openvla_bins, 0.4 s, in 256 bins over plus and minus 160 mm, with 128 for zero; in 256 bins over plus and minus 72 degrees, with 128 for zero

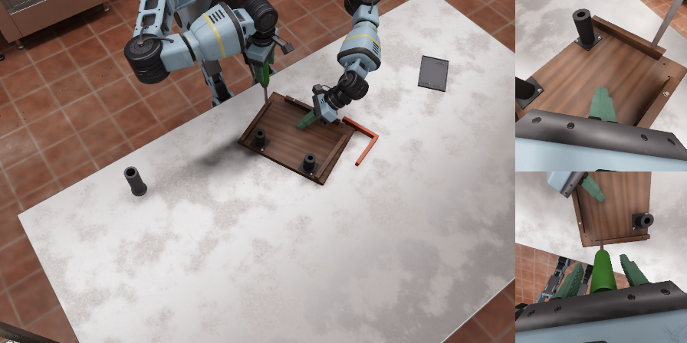R 23 -305 1304, 7 48 87, -41 81 -41, 66. L 142 -152 1420, -70 51 50, -5 -73 69, 0. Base. Camera 1961, 1 -48 -88

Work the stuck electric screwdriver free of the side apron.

128 128 128 128 128 128 154 128 128 128 128 128 128 1 128 128 128
